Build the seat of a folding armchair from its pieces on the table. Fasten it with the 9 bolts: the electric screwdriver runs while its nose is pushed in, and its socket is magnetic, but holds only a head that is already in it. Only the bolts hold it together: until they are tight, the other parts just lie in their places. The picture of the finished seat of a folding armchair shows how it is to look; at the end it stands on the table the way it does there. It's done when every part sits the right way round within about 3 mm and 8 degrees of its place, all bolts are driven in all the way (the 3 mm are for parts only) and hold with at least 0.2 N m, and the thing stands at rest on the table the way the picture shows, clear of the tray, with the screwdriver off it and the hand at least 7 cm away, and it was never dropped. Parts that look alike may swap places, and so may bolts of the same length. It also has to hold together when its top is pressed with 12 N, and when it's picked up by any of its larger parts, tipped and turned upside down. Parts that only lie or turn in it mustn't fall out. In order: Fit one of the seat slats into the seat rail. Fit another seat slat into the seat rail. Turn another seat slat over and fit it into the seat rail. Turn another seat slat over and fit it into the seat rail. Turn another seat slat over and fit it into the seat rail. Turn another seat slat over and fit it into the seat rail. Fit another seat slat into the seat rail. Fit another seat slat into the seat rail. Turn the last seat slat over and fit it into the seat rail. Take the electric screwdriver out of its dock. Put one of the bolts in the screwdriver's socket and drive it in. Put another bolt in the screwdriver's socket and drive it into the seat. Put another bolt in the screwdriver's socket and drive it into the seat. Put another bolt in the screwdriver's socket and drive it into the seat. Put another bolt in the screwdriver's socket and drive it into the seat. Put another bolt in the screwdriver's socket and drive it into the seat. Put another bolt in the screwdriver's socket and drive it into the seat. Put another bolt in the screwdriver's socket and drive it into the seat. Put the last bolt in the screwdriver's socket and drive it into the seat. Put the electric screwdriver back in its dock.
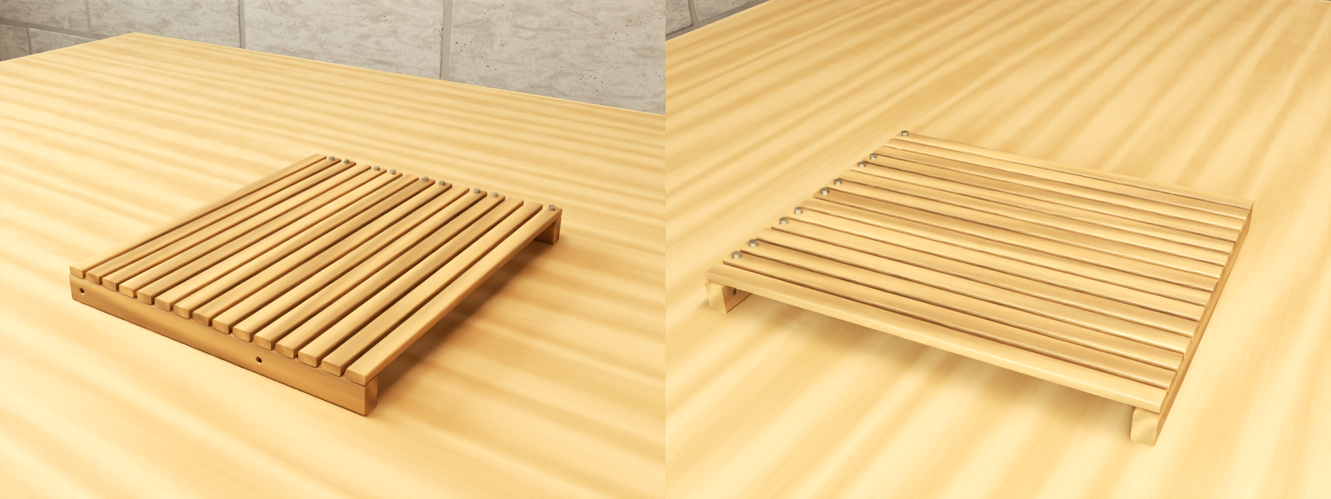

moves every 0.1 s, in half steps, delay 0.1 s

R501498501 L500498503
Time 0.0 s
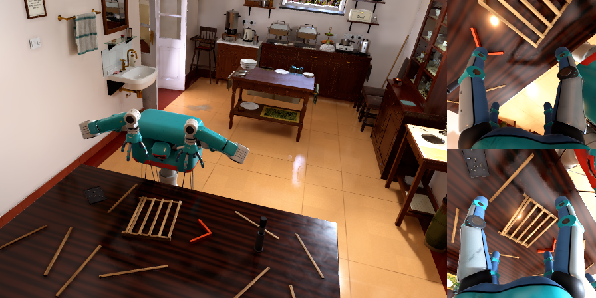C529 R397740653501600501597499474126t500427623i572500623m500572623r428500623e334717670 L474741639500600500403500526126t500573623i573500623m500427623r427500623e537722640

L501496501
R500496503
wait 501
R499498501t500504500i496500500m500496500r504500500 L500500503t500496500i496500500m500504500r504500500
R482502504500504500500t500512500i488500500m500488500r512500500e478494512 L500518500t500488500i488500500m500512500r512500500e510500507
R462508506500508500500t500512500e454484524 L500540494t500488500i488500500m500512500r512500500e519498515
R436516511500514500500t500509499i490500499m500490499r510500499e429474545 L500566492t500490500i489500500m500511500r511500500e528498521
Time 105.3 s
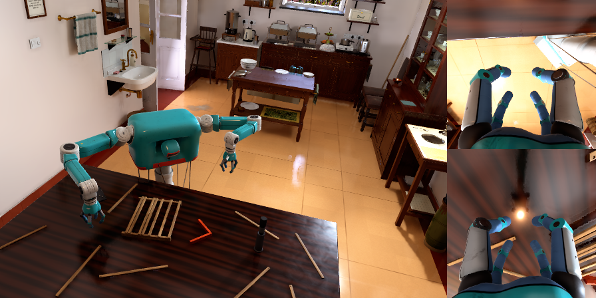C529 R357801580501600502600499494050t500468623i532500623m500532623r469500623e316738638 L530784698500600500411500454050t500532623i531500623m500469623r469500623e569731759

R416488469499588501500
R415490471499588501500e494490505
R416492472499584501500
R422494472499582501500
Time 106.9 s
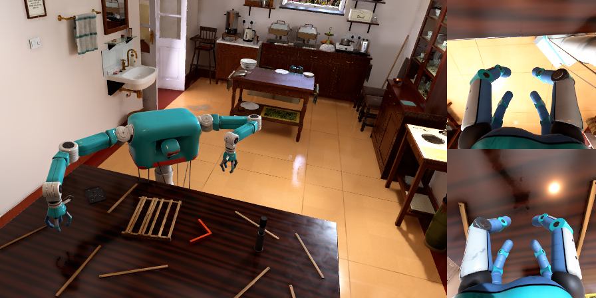C529 R323798567501600500527500404050t500468623i532500623m500532623r469500623e314737639 L530784698500600500411500454050t500532623i531500623m500469623r469500623e569730759

R573498461500488500500 L517500542500488500500 B516501549
R582496461500488500500 L519500546500486500500 B518502556
R559496478500492500500 L509498536 B517503552
R514498500 L501496513 B513505535
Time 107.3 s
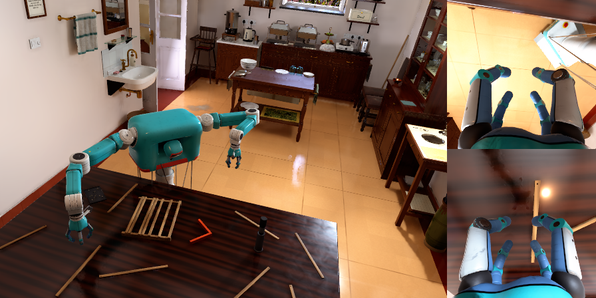C529 R363798544501600500546500411050t500468623i532500623m500532623r469500623e341741614 L540784714501600500422500437050t500532623i531500623m500469623r469500623e566727781

R454496521499506501500 L499496479500506500500 B507507511
R413496533500514500500 L497494456500512500500
R416494533499514499500 L494494459500514500500
R454496521 L498498474
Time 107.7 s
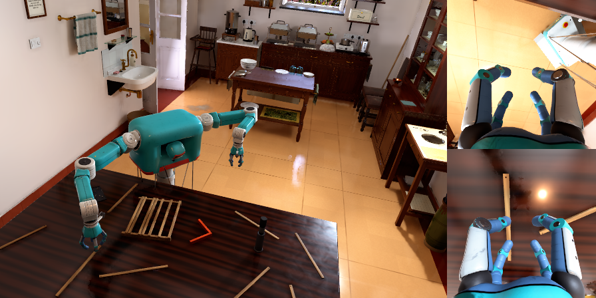C529 R374798539500600500551500414050t500468623i532500623m500532623r469500623e344739608 L543784716500600500425500434050t500532623i531500623m500469623r469500623e565728784

R486498508500502500500 L500500489
R494498503 L500498497
hold
hold
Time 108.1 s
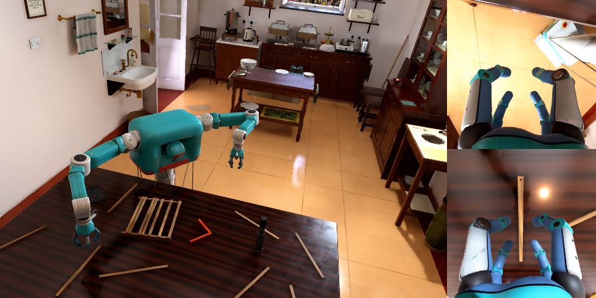C529 R365799543501600500546500411050t500468623i532500623m500532623r469500623e339737611 L542784711500600500422500437050t500532623i531500623m500469623r469500623e566730779

R501496501
hold
R500496500
R499498501 B500500500
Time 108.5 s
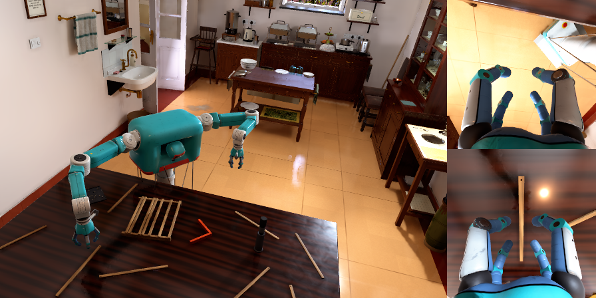C529 R365798543501600500546500411050t500468623i532500623m500532623r469500623e339737611 L542784711500600500422500437050t500532623i531500623m500469623r469500623e566730779

R499498501
L500498500
hold
hold
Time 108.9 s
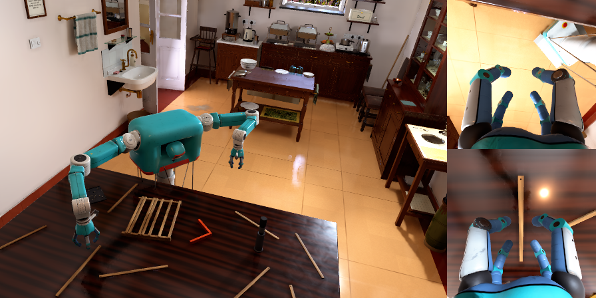C529 R365799542501600500546500411050t500468623i532500623m500532623r469500623e339737611 L543784711500600500422500437050t500532623i531500623m500469623r469500623e566730779

hold
hold
hold
hold
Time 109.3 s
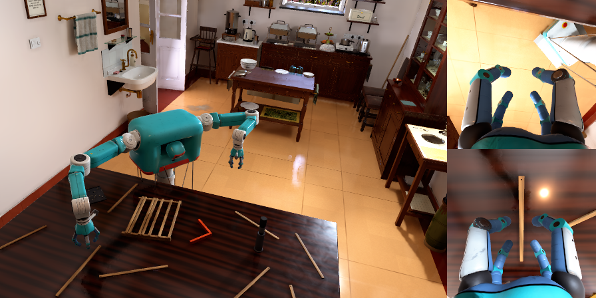C529 R364799543501600500546500411050t500468623i532500623m500532623r469500623e339737611 L542784711500600500422500437050t500532623i531500623m500469623r469500623e566730779

hold
hold
hold
hold
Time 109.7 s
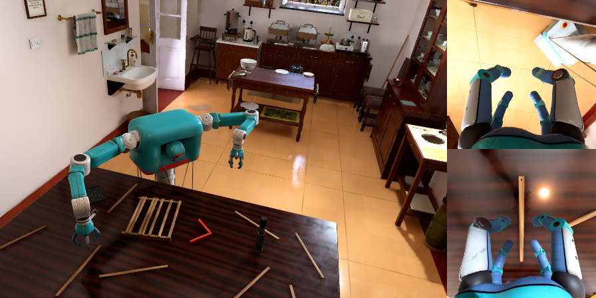C529 R364799543501600500546500411050t500468623i532500623m500532623r469500623e339737611 L542784711500600500422500437050t500532623i531500623m500469623r469500623e566730779

hold
hold
hold
hold
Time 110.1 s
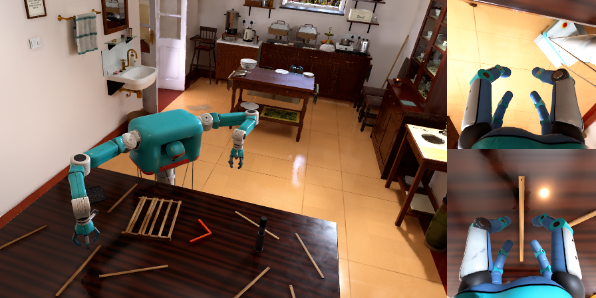C529 R364799543501600500546500411050t500468623i532500623m500532623r469500623e339737611 L542784711500600500422500437050t500532623i531500623m500469623r469500623e566730779

hold
hold
hold
hold
